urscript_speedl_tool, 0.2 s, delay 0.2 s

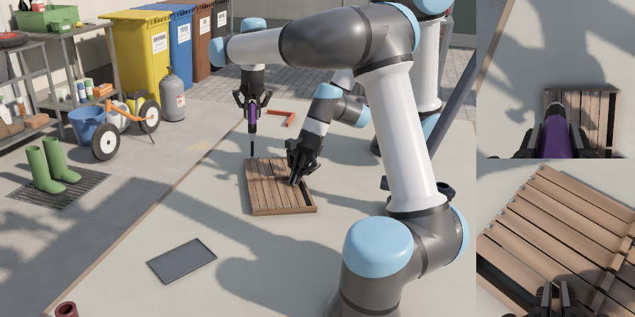R 169 641 1080, -35 90 -27, -61 0 79, 9. L 39 491 1255, -1 100 2, 100 1 7, 28. Camera 1454, -1 47 88, 100 2 0

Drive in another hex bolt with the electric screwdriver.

speedl(in_tool([0.000, 0.000, 0.000, 0.00, 0.00, 0.00]), a=5) # right
rq_move(227) # right
speedl(in_tool([0.000, 0.000, 0.000, 0.00, 0.00, 0.00]), a=5) # left
rq_move(200) # left
